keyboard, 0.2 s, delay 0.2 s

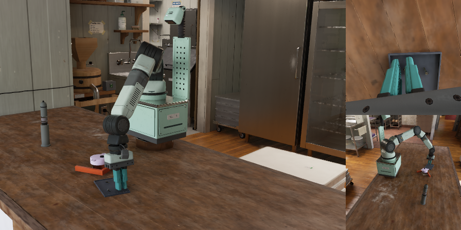R -180 573 1313, 8 99 -12, -83 0 -56, 13. Camera 597, 0 23 97, 100 -1 0

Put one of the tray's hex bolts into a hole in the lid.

> d1 f2
